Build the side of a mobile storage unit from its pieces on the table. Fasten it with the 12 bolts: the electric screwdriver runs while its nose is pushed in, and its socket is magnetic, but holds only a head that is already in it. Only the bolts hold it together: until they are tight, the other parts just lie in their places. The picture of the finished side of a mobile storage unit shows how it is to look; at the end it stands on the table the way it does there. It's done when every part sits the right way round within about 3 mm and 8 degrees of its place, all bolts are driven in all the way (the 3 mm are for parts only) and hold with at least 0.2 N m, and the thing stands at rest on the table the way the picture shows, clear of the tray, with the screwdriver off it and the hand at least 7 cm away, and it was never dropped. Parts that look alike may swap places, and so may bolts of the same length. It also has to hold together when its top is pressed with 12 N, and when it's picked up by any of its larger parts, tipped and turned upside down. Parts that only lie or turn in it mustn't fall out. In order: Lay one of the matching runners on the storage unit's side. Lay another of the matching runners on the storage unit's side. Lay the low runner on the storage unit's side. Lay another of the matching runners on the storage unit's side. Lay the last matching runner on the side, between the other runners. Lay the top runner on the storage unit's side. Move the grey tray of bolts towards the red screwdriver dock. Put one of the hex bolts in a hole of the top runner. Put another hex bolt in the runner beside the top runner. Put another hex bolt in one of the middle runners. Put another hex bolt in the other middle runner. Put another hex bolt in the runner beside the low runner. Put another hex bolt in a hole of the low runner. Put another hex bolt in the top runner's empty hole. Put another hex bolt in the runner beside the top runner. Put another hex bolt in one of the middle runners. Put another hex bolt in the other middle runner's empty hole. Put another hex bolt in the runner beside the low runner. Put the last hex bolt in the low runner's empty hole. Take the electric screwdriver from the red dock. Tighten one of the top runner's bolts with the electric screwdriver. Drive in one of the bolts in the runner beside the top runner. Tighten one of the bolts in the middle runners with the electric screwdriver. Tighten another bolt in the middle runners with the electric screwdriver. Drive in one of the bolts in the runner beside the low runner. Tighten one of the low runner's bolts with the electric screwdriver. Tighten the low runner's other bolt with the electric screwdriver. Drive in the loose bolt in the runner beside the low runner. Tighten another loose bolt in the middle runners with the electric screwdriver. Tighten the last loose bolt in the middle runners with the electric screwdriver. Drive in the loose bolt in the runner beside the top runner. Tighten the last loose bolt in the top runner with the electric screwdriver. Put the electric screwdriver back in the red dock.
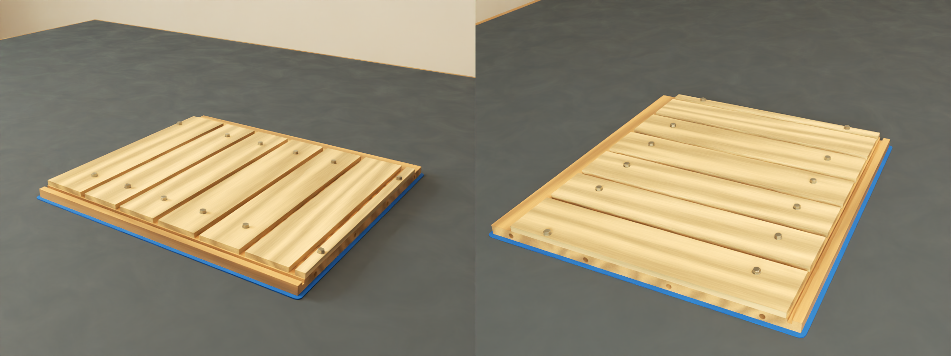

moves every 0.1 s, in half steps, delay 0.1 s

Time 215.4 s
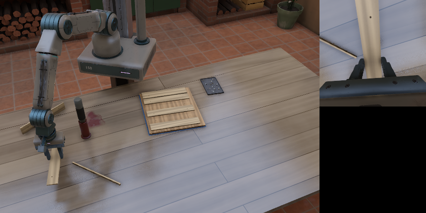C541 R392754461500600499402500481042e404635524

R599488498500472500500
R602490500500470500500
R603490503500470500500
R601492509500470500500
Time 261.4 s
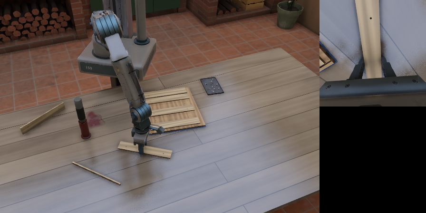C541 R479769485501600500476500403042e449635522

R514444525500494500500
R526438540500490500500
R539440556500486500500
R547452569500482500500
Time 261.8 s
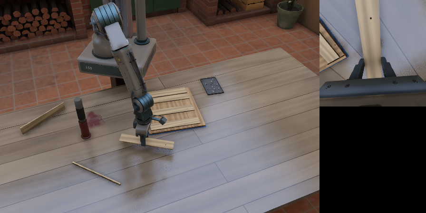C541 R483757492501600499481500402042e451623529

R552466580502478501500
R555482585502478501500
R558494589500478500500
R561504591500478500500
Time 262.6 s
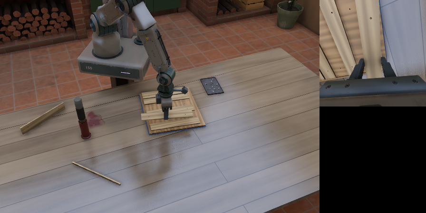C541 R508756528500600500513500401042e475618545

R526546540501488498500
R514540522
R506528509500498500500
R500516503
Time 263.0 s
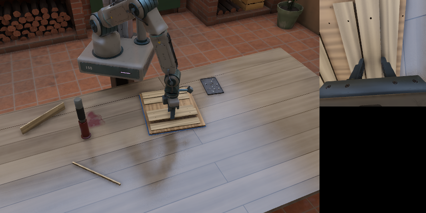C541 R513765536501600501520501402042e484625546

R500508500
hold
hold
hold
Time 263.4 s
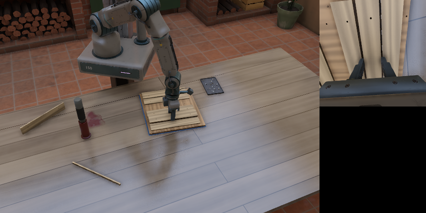C541 R513767536501600501520500402042e484626546

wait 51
R499500502
R497502500
R497502500
R499502502
R499502502
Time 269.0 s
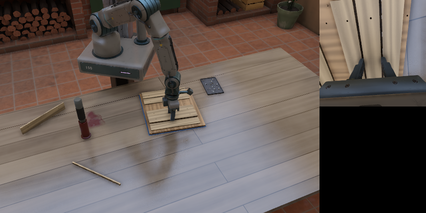C541 R513767536501600501520501402042e484626546

hold
R498502499
hold
hold
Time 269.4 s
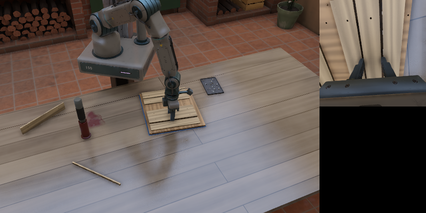C541 R513768537501600501520501402042e485626546

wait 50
R500500500500500500514
R500500500500500500508
hold
hold
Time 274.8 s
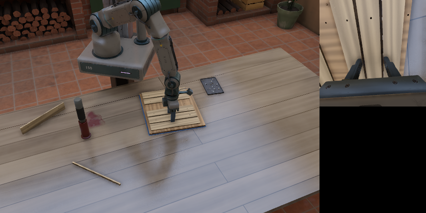C541 R513768536501600501520500402050e485626546

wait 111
R500498500
R500494500
R497482500
R494466501500502500500
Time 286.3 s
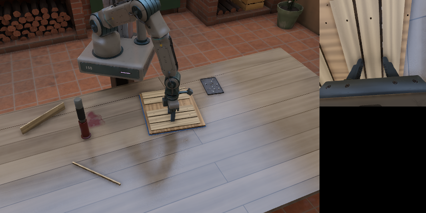C541 R513767536501600501520501402050e484625546

R486448500500506500500
R472430498500512500500
R467414499500516500500
R467404502500516500500
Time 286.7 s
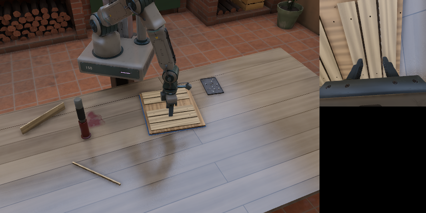C541 R508754536501600500514500401050e474612549

R467402502500516500500
R464404499500518500500
R456410496502520501500
R450416495502524501500
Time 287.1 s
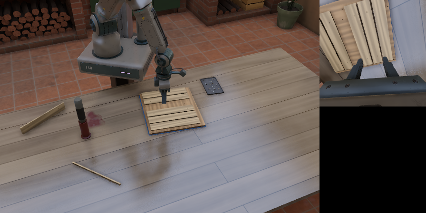C541 R501733536501600500501500400050e458597558

R442420492500528500500
R434422486500534500500
R427430479502538501494
R424438469502540501500
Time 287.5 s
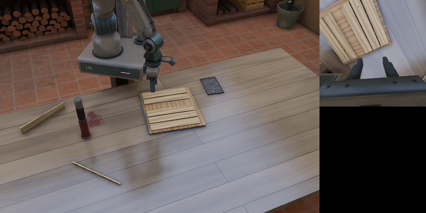C541 R487715534501600499478500402050e444587570

R423448461500542500491
R420454457500544500500
R416460456500544500492
R412468455500542500500
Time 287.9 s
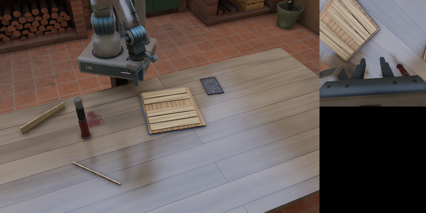C541 R470704525501600499448500415028e435583579

R408478460500540500495
R405490468499538502500
R402496476500538503494
R399494483502538501500
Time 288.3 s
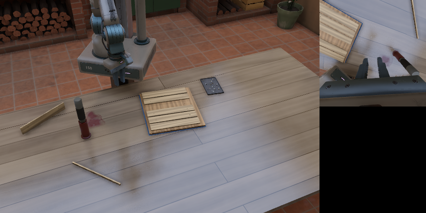C541 R449700518501600499425500434017e430582580

R396494488500538500500
R394498494499536502500
R393502499499536502500
R395504507499536502500
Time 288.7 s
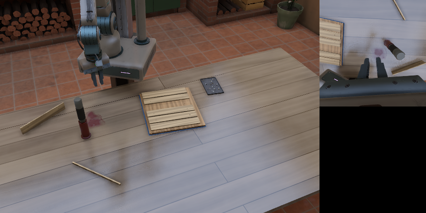C541 R426699516500600499409500458017e426582581

R396508516500538500500
R400512521500538500500
R403518527500538500500
R404522533499540502500
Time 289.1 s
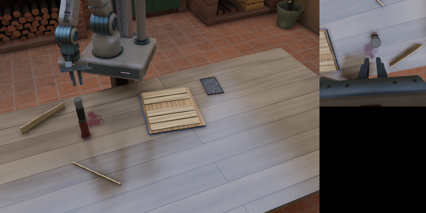C541 R404701519500600499401500485017e420582581

R409528536500540503500
R413534537502542501500
R418544538500542500500
R421554540499542502500
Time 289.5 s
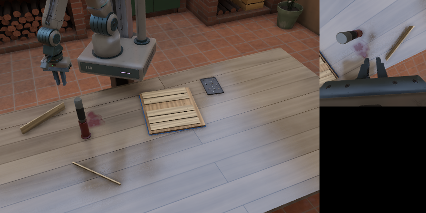C541 R384708527500600499401500517017e413584577

R428564540500540503500
R434572535500538500500
R441578525500532500500
R452584513500526500500
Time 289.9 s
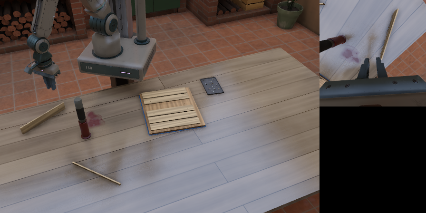C541 R369723536500600499411500545017e401591567

R459588503499524502500
R455588498499522502500
R452586498500518500500
R457580499500516500500
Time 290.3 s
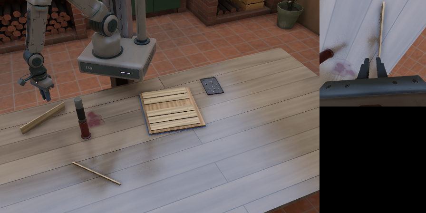C541 R359742537499600499420500560017e386605557

R470566498499512502500
R482544497499508502500
R491524499
R497510500
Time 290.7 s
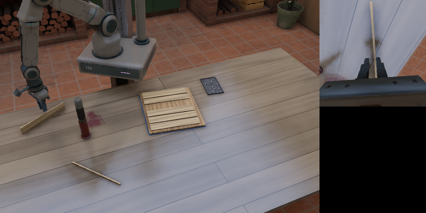C541 R353755536499600499425500566017e379614553

R500504500
hold
hold
hold
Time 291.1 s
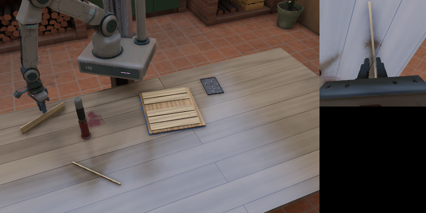C541 R353756536499600499425500566017e378614552

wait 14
R500502500
R499508502
R498516503
R498530503
R498540503500502500500
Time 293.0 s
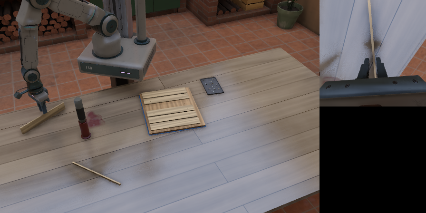C541 R353758537499600499425500566017e376617552

R498542503
R499540502
R500534500496500495500
R499526502491500489500
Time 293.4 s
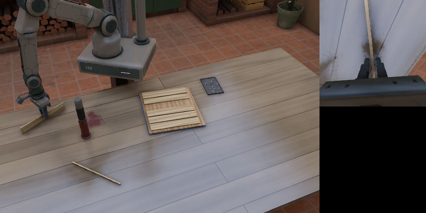C541 R353767537499600499425500566017e370624551

R497514505485500482500
R497504505479500478500
R497500505479500478500
R496500502484500484500
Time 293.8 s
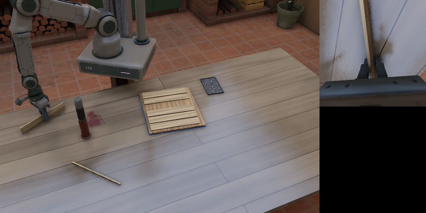C541 R352770538513598487427518566017e355628568

R497500500
R498500499500500500507
R497502500509500511500
R496504502516500519514
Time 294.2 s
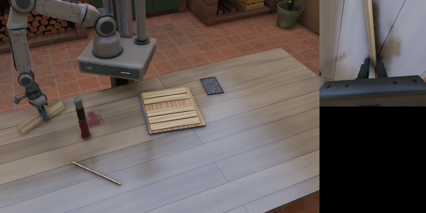C541 R351771538516597484427523565024e354629568

R499504502521500522500
R497502505521500522505
R495500504513500516500
R493500503506500509505
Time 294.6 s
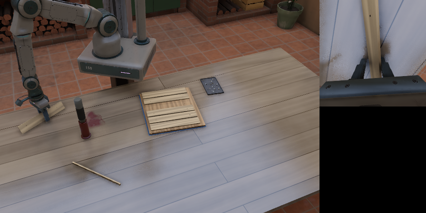C541 R351771539501600498425502566036e367627552

R494500505
R497500505502500501504
hold
R499500502500500500507
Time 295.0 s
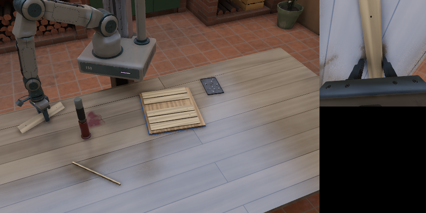C541 R350771540499600499425499566045e368627551

R499502502
hold
R500500500
hold
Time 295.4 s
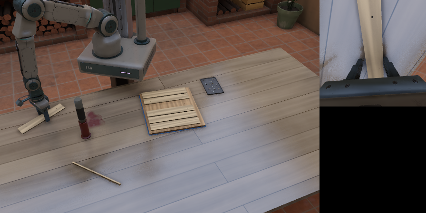C541 R349771540499600499425500566052e368627551

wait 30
R497498500
R496498502
R498498503
R499498504
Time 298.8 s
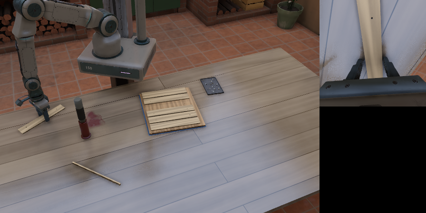C541 R349771540499600499425500566052e368627551

R498498503
hold
hold
R500500500500500500481
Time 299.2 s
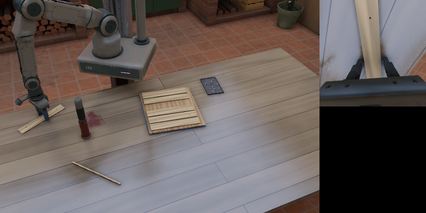C541 R349771541499600499425500566052e367627552

hold
hold
hold
hold
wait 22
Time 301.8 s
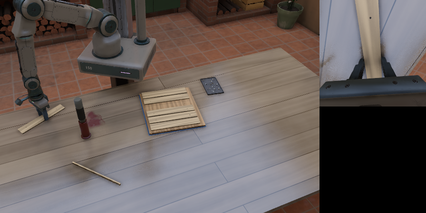C541 R349771541499600499425500566042e367627552

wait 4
R500498500
R502494501
R503484500
R504472498500498500500
R509454494500496500500
